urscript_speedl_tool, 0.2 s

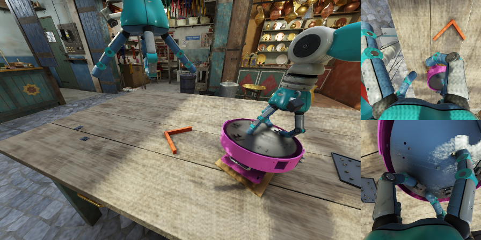R 280 199 297, -3 100 -1, -15 1 99, 29, tips 0 -21 111, 84 0 117, 0 21 110, -81 0 119. L -63 42 267, 0 100 0, -32 0 95, 29, tips 0 21 111, 96 0 109, 0 -21 111, -96 0 109. Base. Head 26 28. Camera 321, 0 48 88, 100 0 0

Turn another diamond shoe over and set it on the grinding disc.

speedl(in_tool([-0.001, -0.004, 0.000, 0.00, 0.00, 0.00]), a=5) # right
rq_move(196) # right
set_thumb([0.000, 0.000, 0.000]) # right
set_index([0.000, 0.000, 0.000]) # right
set_middle([0.000, 0.000, 0.000]) # right
set_ring([0.000, 0.000, 0.000]) # right
speedl(in_tool([0.000, 0.000, 0.000, 0.00, 0.00, 0.00]), a=5) # left
rq_move(197) # left
set_thumb([0.000, 0.000, 0.000]) # left
set_index([0.000, 0.000, 0.000]) # left
set_middle([0.000, 0.000, 0.000]) # left
set_ring([0.000, 0.000, 0.000]) # left
set_base([0.000, 0.000, 0.00])
set_head([0.00, 0.00])
